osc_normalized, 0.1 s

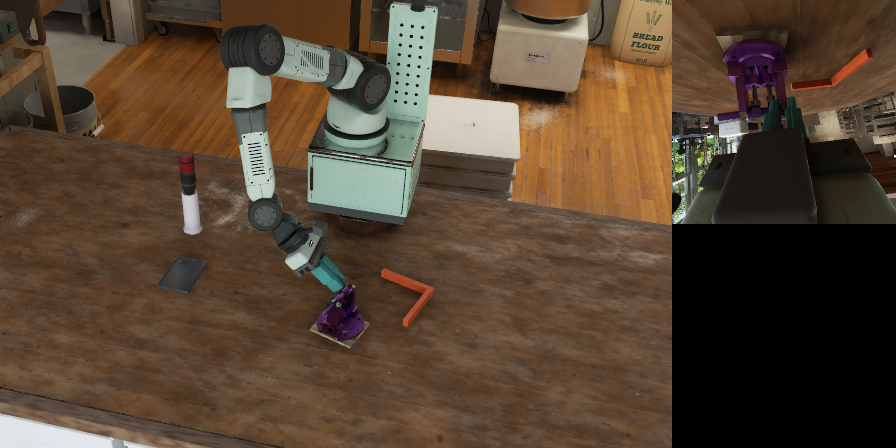R 402 22 100, 2 71 -70, -100 5 3, 11. Camera 1693 292 1228, -79 -17 -59, -23 97 3

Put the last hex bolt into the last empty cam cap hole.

[0.000, 0.000, 0.000, 0.000, 0.000, 0.000, 0.55]
